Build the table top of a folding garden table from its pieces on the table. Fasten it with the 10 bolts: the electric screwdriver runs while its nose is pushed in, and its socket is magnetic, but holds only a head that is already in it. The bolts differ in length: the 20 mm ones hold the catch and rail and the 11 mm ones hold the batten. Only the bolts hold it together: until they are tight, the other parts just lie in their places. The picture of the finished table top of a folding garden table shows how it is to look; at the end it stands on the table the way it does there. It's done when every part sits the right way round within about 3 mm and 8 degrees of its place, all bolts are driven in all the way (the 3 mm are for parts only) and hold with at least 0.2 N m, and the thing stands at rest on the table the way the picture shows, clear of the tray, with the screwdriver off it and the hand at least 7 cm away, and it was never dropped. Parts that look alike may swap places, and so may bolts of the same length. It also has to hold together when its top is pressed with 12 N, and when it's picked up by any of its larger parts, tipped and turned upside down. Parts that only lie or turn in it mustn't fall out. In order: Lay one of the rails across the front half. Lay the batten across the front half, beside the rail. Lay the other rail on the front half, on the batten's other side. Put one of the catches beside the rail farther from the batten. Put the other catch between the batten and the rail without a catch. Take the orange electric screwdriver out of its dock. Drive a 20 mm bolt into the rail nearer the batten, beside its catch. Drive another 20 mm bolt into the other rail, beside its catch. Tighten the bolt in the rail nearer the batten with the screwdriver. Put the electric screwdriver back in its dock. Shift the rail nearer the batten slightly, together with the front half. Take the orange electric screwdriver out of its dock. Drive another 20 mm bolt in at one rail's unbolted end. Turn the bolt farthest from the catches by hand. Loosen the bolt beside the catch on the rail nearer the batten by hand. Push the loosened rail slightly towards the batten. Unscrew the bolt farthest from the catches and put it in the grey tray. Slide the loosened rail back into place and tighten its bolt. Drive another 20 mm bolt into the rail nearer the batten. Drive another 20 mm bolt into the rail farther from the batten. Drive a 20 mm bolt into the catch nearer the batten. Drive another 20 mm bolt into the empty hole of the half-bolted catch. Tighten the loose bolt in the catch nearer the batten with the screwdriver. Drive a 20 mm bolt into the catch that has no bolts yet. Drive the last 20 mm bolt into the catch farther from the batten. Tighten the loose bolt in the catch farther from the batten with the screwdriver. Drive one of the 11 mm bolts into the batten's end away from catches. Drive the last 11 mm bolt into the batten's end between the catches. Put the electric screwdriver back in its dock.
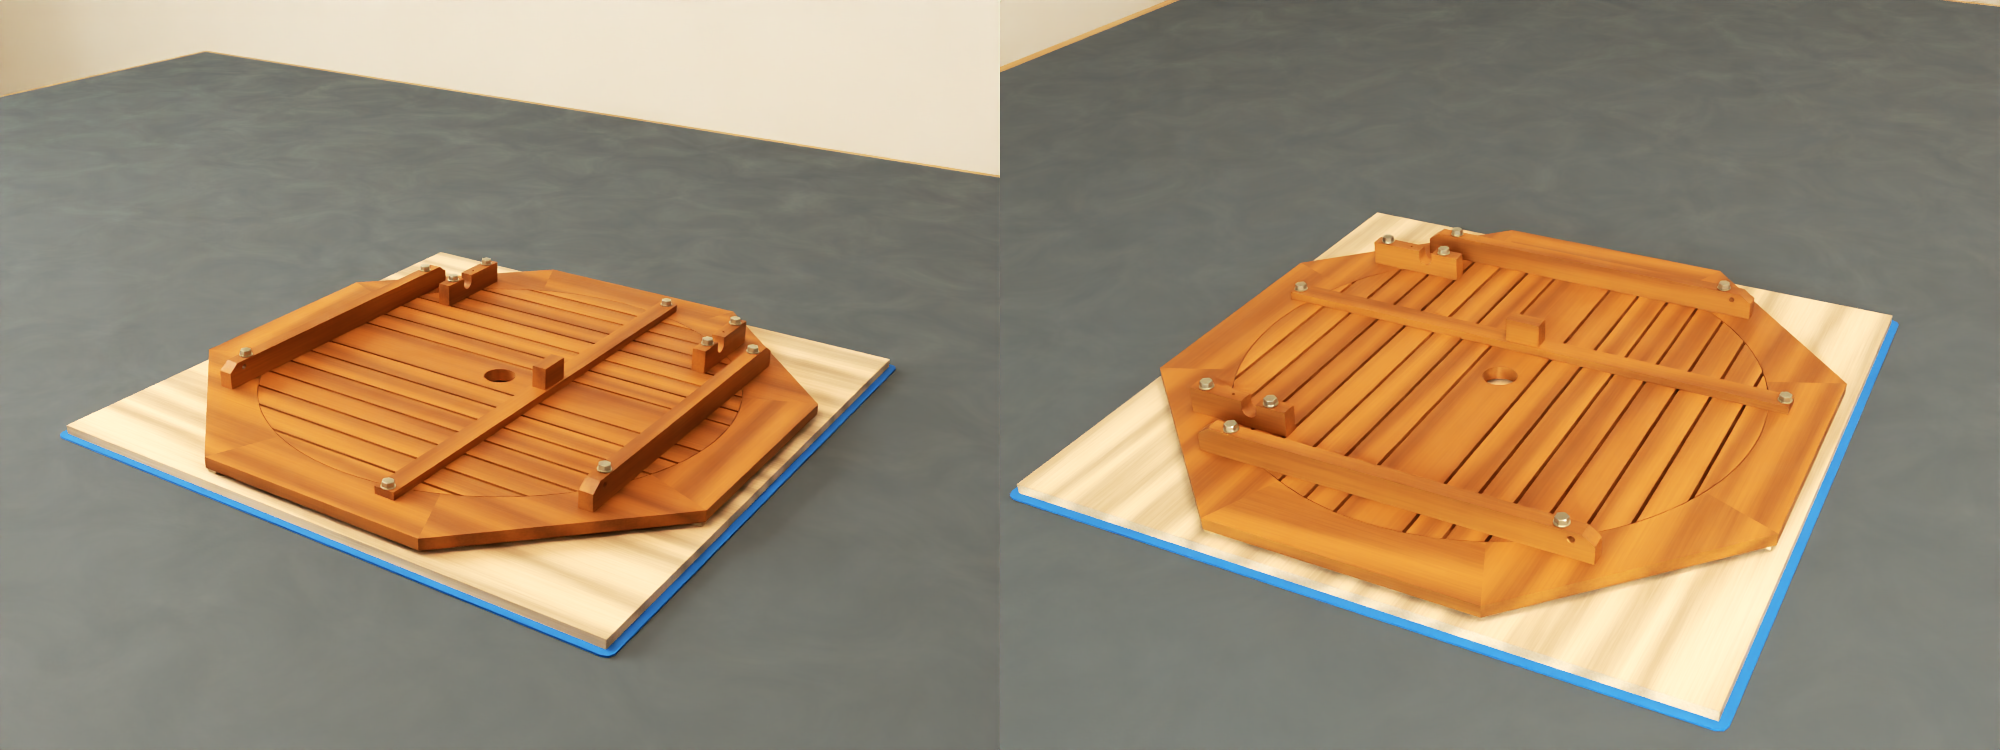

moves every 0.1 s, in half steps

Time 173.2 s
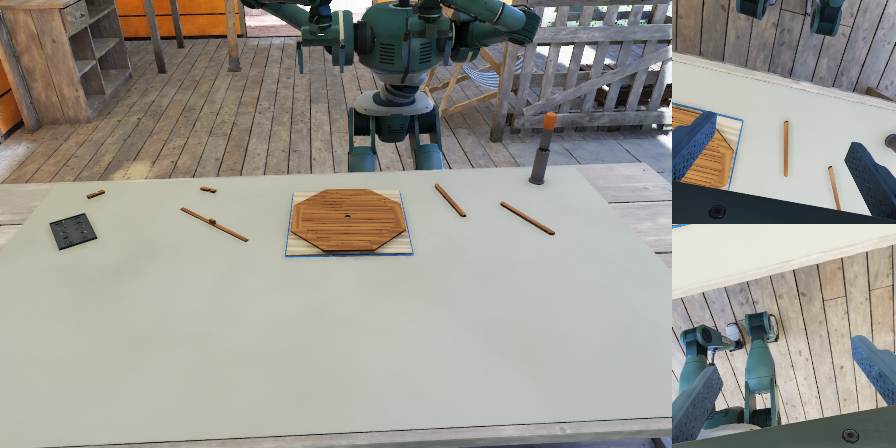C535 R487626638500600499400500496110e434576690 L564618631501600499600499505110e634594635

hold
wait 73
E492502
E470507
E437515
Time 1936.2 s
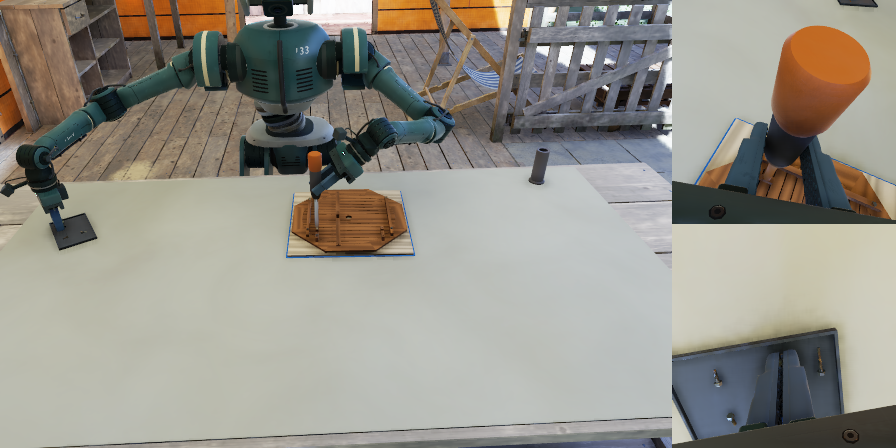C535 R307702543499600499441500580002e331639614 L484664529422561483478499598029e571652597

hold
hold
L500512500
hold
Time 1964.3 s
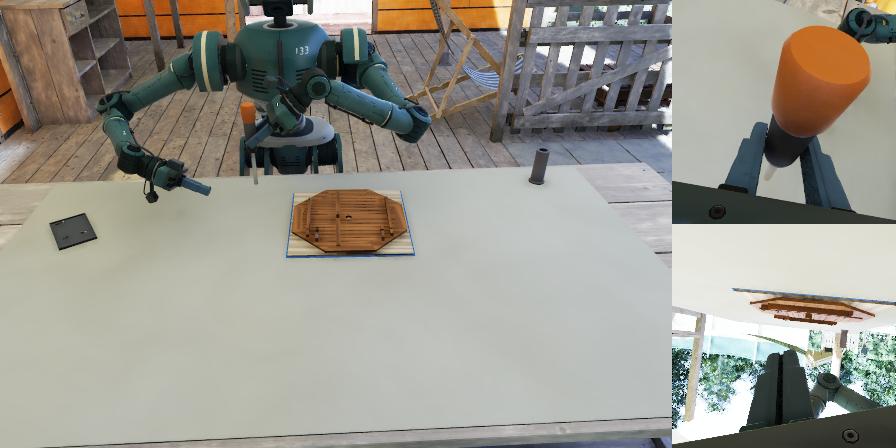C535 R417675546593534484505530595002e333648621 L445637540423561483478499598029e549640573

R602490503530506465500 L500498500
R596492503529504469500
R586494500527502475500
R572498497521502481500
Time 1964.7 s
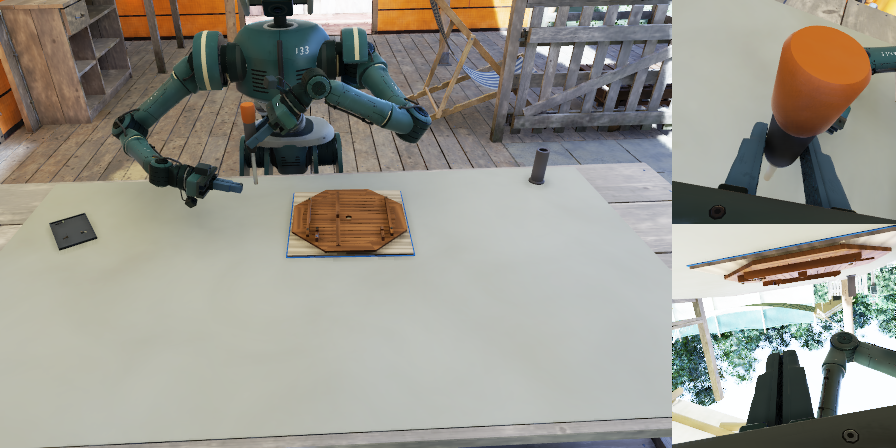C535 R439673546598515487512506599002e342662615 L445637540423561483478499598029e549640573

R554500497511502488500
R538502496504502496500
R522502497
R512502499500500500500
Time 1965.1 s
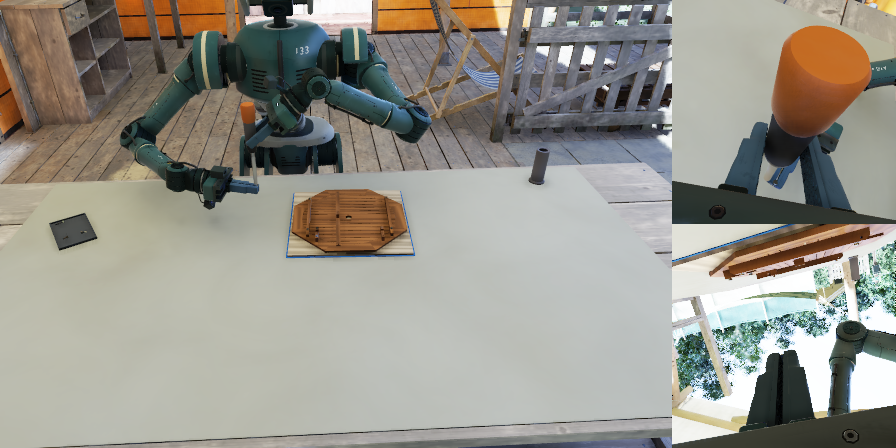C535 R448673545599511487513500599002e347666612 L445637540423561483478499598029e549640573

hold
hold
hold
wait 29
R500500498500500500504
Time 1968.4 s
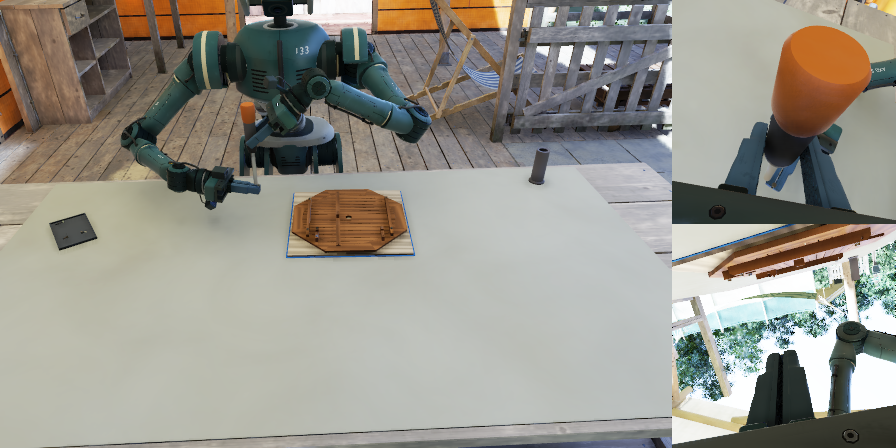C535 R448674545599511487513500599002e348666611 L445637540423561484478499598029e549640573

R498498492
R497496486
R495494486
R497494488
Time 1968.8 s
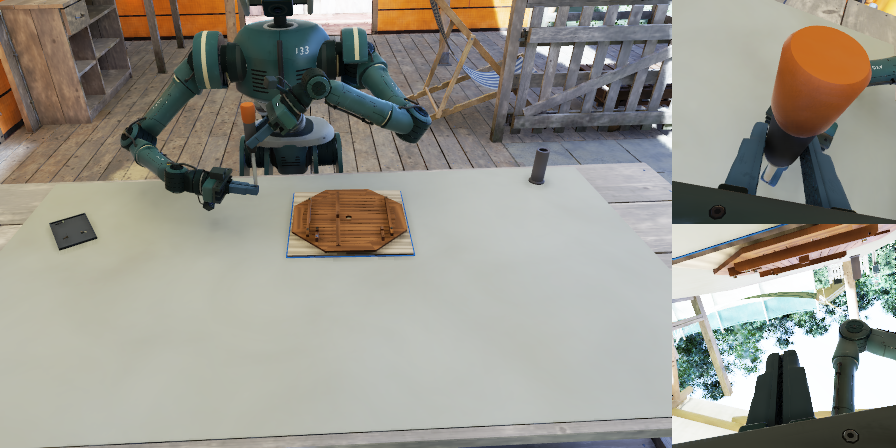C535 R448673543599511487513500599002e348666610 L445637540423561484478499598029e549640573

hold
R500496498
R500494500
R500492500
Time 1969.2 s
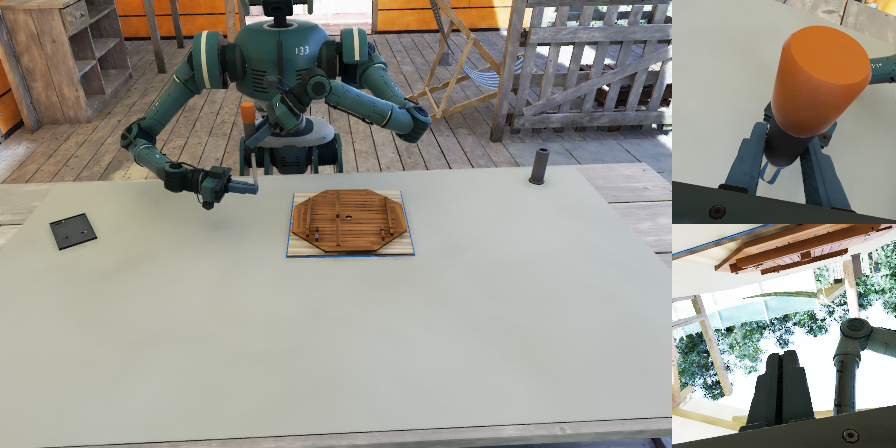C535 R448672542599511487513500599002e348666609 L445637540423561484478499598029e549640573

R500492500
R500492500
R500490500
R500490500
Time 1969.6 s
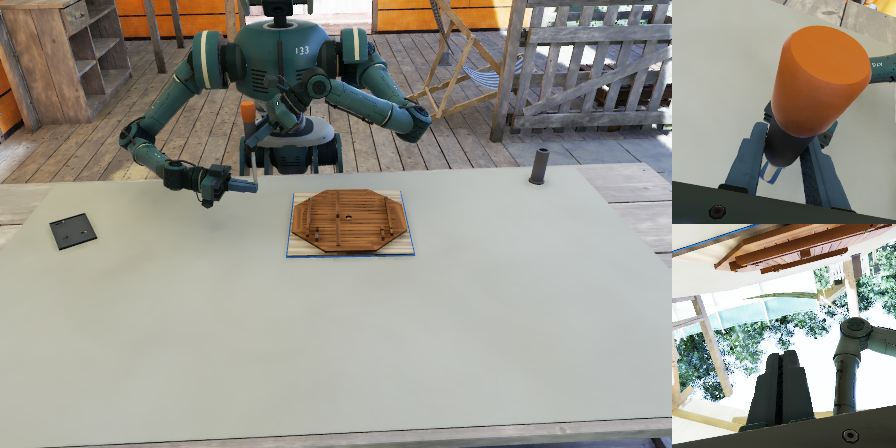C535 R447671542598511487513500599002e348665609 L445636540423561483478499598029e549640573

R500490500
R500490500
hold
R502492500
